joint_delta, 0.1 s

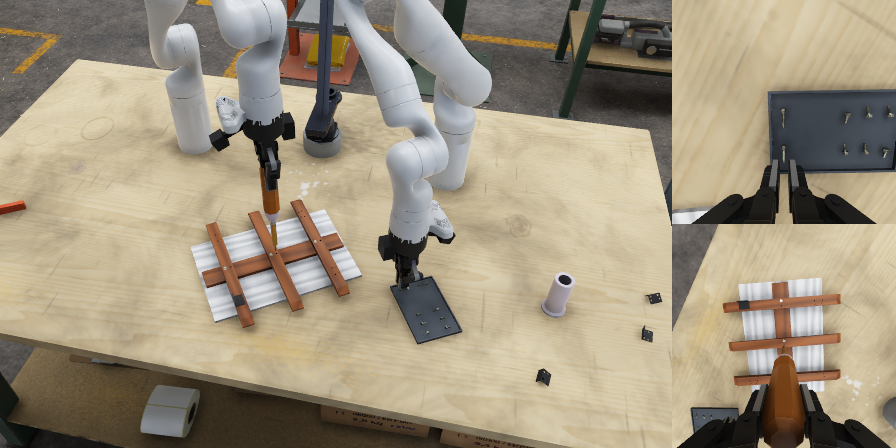R joints 35 26 -11 84 5 70 -107, 414 -5 252, 1 1 -100, -86 -50 -1, 30. L joints 42 42 49 119 -50 42 -79, 439 272 48, 0 0 -100, 87 48 0, 8. Camera 1254 307 1014, -69 -15 -71, -21 98 0

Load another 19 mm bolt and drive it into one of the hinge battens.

R500499500499500502500470 L486496489504492495524503
